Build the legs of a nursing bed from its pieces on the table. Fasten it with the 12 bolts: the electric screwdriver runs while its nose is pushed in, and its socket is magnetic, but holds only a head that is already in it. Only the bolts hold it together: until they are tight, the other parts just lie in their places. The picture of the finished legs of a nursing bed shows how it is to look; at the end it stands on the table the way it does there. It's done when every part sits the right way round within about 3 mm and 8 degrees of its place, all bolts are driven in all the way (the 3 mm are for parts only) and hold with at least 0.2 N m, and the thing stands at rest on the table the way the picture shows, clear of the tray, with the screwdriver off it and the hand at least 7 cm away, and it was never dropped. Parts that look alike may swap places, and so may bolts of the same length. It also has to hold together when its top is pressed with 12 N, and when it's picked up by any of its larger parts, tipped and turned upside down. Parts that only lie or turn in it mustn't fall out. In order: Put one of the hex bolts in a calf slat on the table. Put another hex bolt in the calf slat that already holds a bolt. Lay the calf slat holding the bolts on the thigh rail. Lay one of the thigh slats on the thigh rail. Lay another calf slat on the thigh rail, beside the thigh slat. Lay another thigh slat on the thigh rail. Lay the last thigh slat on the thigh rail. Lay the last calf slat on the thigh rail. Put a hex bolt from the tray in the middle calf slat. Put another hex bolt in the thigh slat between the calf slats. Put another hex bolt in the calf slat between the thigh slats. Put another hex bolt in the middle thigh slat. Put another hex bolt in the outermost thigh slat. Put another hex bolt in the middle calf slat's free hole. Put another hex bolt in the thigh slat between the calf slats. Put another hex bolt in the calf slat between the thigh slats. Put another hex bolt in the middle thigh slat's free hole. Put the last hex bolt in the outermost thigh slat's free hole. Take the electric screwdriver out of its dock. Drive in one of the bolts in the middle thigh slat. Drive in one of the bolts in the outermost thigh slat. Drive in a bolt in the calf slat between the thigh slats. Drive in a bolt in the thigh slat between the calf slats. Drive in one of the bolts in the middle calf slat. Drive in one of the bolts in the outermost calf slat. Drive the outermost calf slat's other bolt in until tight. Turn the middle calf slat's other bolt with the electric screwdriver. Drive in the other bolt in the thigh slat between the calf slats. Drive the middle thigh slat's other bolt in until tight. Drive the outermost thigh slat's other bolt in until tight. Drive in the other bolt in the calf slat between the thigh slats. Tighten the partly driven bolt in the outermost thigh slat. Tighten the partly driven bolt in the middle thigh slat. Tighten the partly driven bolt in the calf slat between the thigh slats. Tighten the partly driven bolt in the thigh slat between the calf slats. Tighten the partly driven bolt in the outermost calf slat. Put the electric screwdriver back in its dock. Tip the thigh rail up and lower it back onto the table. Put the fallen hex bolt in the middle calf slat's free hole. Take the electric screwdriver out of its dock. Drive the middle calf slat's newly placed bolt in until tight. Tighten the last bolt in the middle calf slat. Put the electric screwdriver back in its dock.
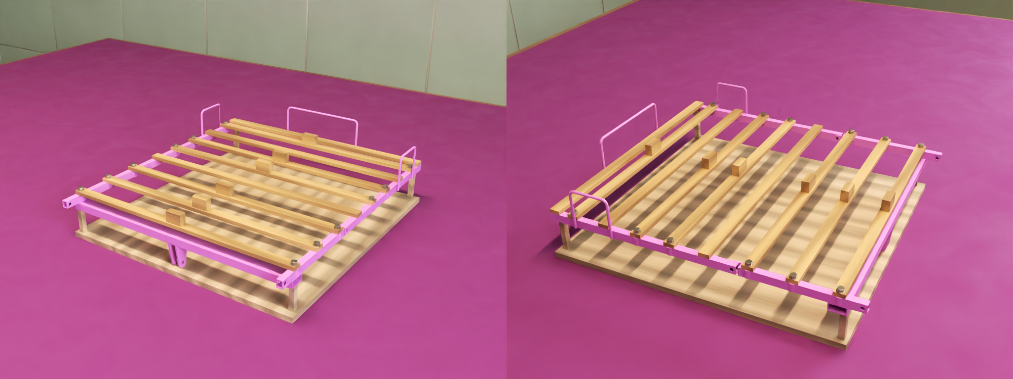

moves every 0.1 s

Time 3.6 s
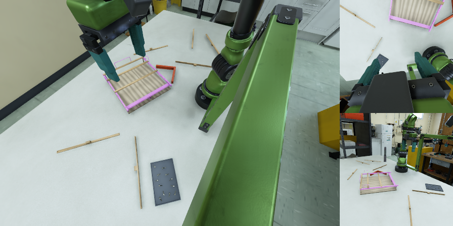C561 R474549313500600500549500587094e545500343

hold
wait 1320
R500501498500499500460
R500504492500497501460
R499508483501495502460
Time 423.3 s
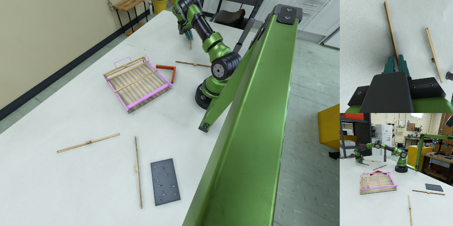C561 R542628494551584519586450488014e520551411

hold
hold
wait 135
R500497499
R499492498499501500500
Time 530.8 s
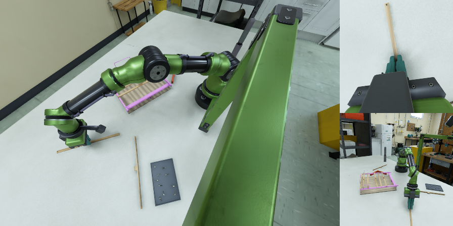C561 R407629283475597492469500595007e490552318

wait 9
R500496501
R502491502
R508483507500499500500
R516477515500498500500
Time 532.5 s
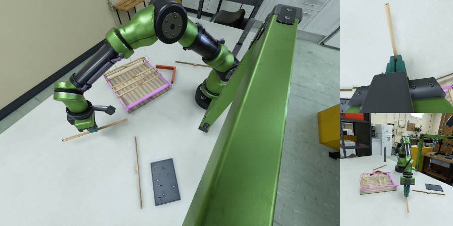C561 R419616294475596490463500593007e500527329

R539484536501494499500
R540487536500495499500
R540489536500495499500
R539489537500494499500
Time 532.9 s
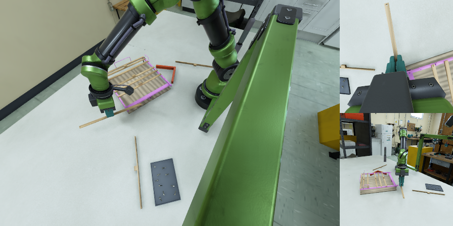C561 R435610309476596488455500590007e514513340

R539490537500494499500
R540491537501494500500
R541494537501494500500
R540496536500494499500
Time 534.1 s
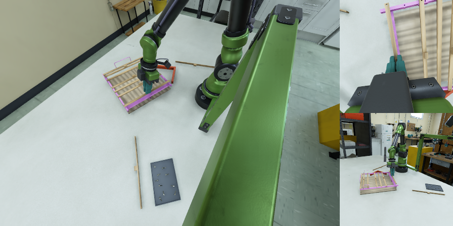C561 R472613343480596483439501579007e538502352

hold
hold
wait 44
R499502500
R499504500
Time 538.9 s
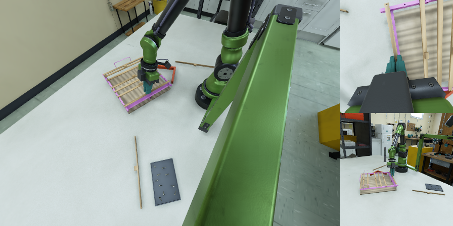C561 R472613343480596483439501579007e538502352

R500505501
R500505501
R500505501
R499504500
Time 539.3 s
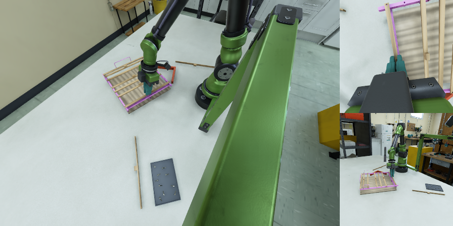C561 R472615344480596483439501579007e536502353

hold
R500501500500500500514
R500501500500500500513
hold
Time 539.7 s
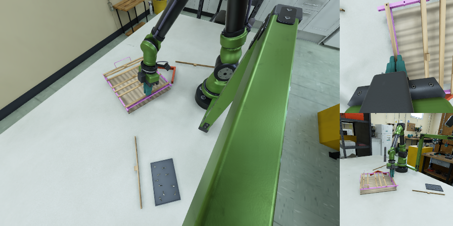C561 R472616344480596483439501579007e536503353

hold
hold
hold
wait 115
R500499500
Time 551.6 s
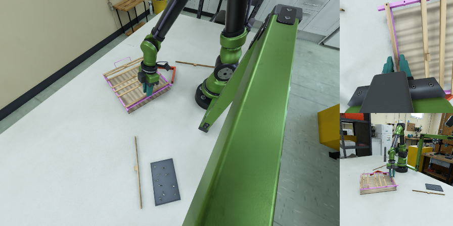C561 R472616344480596483438501579020e535503353

R501495500
R501490500500501500512
R498485495500502500500
R494481488501503499500
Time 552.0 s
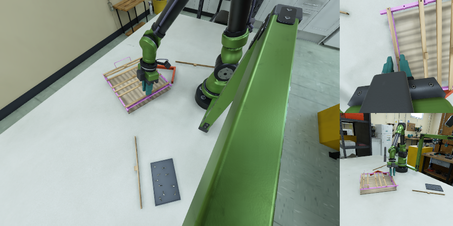C561 R472612343479596484440501580020e539502351

R487483476501504499500
R481487466501506499500
R480494457500507499500
R481498451500508499500
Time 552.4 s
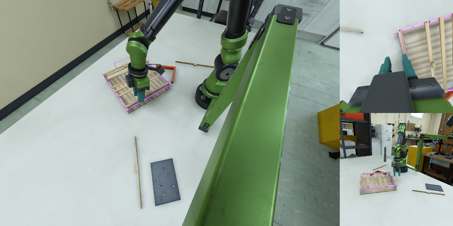C561 R464607327480597487448500585032e536502348

R483501449501508499500e479507481
R486502449501508499500
R490503450500507499500
R493504452500507499500
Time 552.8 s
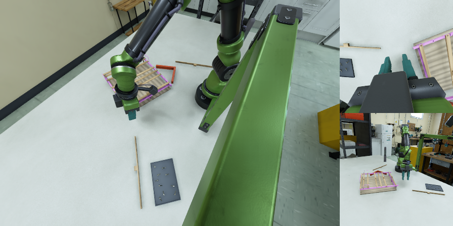C561 R459608305480598491457500590032e528506340

R496504452500507499500
R498505451500507499500
R501507449500506499500e486513477
R504508448500506499500e483515479
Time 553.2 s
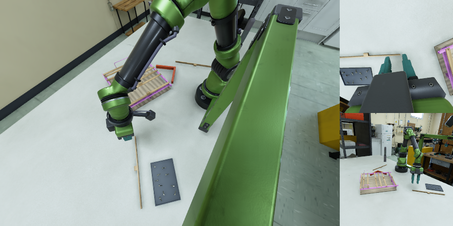C561 R458610287481598494465499594032e521511329

R508510448500507499500e481517481
R510513449500507499500e480520481
R510515454500505499500e482521481
R510516461500505499500e484520482
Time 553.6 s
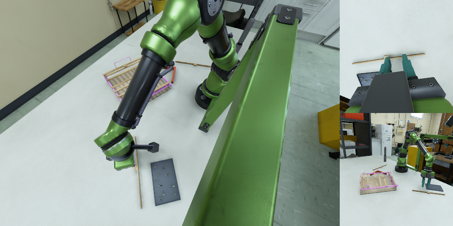C561 R462616264482598496475499597032e513519321

R508518472e486518487
R504520482500502500500e487516492
R501517491
R499512496e492508499
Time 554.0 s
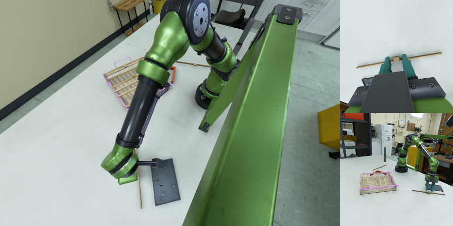C561 R464623257482598497478499598032e508526316

R499506499499500500500
hold
hold
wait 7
R500501500
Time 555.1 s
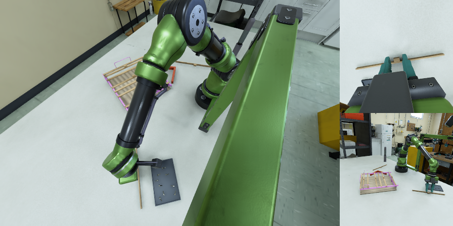C561 R464624257483598496478500598032e507527316

hold
hold
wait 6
R500502500
R500504499e495504502
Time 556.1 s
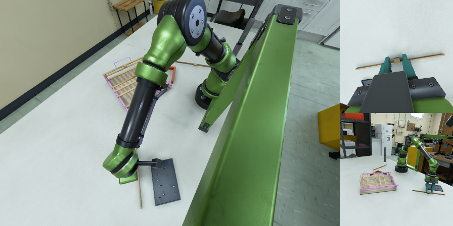C561 R464625257483598496478500598032e507527316

R499508499
R498510500
R498510500500499500500e492507502
R499509499
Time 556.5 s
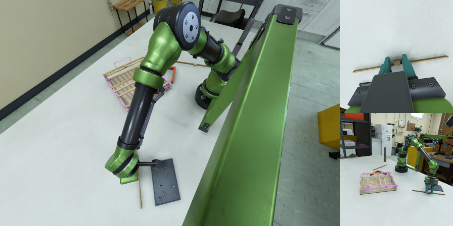C561 R463628257483598496477500597032e504530317

R500506499
R500503499e495504503
hold
hold
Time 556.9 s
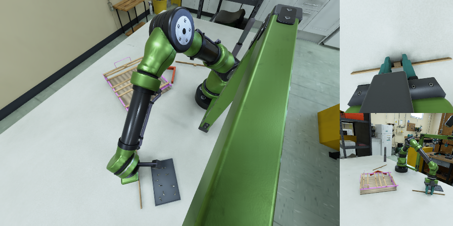C561 R463630256483598496477500597032e502532318

hold
R500500500500500500468
hold
hold
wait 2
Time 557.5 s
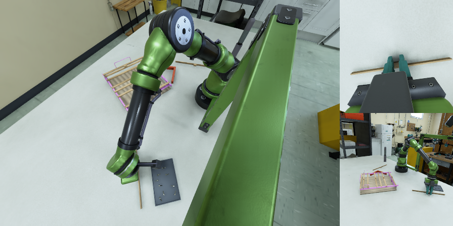C561 R463630256483598496477500597017e502532318

hold
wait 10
R500496501
R500491502500501500500
R500485509500505499500
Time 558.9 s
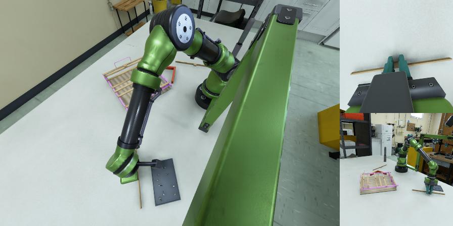C561 R463628257482598496478500598017e502531318

R500480520500510499500
R500479533500517500500
R501482544500523500500
R502487550500526500500
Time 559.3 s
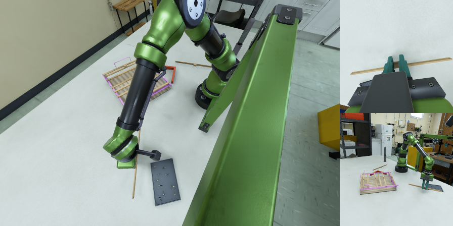C561 R463620270482598500501500600017e507522326

R503492551500526500500
R503499550501526499500
R503506549501525499500
R502512539501520500500
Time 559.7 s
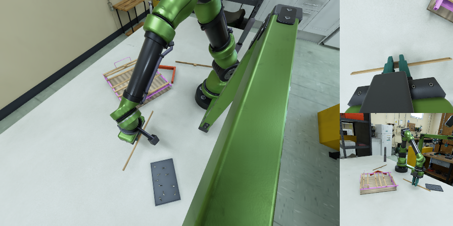C561 R464619288484598506534500594017e513515334

R501517525500512500500
R500518512500506500500
R500515504
R500509500
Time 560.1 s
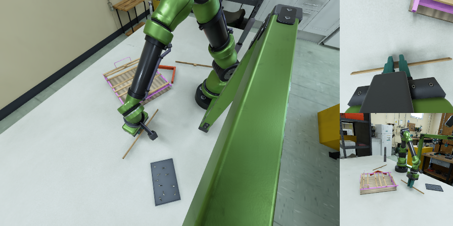C561 R464626298485598508549500587017e512516334

hold
hold
hold
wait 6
R500501500
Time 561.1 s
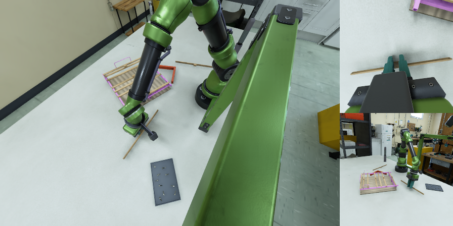C561 R464627298484598508549500587017e511516334

R501502500
R501505500
R500506500
R500506500
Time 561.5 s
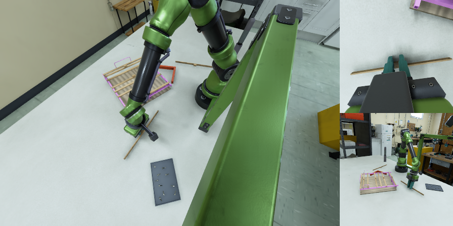C561 R465629298485598508549500587017e510517333

R500504500
R500503500
R500502500500500500515
R500501500500500500513
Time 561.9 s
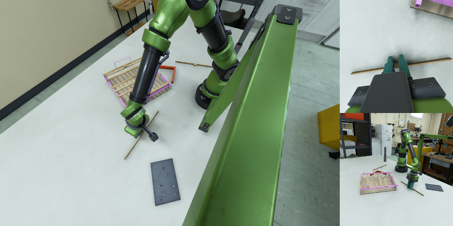C561 R465630298485598509548500588017e510517333

R500500500
hold
hold
hold
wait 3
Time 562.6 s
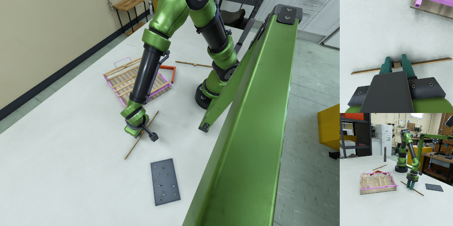C561 R465630298484598508548500587030e510517333

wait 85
R501496499
R502491498500500499505
R502486499497500494500
R501484500494500489500
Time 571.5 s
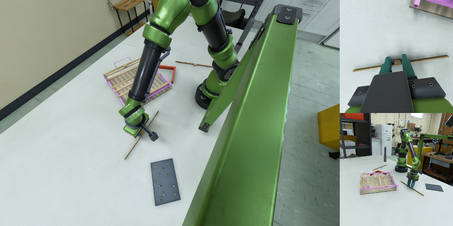C561 R465627297488599507548500587035e511516335

R499487501490500482497e483509531
R499492501486500476500
R498495502484500472500
R497495501484500472500
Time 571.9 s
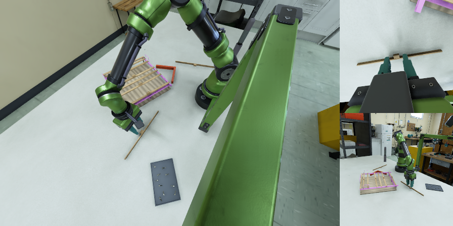C561 R465623298520597489549500587032e501523347

R497496501484500472500
R497496502484499472500
R497497502484499472500
R497498502486500474500
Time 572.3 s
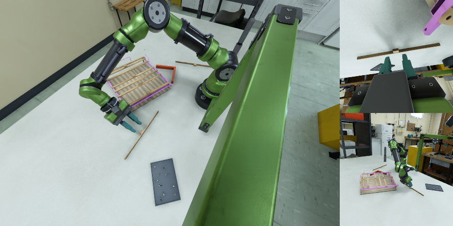C561 R464621298553580471548500588032e489541354

R500504500489500479500
R503510498493500486500
R505512497496500493500
R504510498
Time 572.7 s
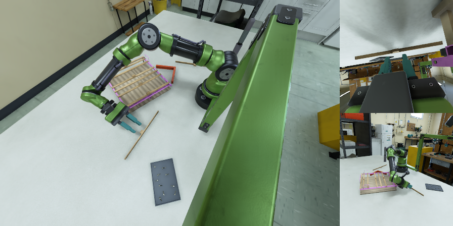C561 R464623298572557460549500587032e483555354

R502506499
hold
hold
hold
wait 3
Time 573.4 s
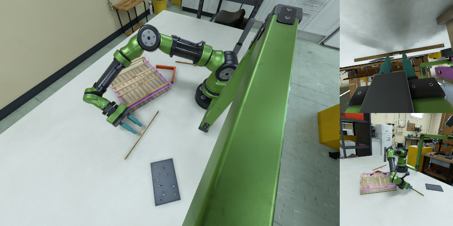C561 R465625298572557460549500587032e483555354

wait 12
R501501500
R502502499
R505504497
R507505496
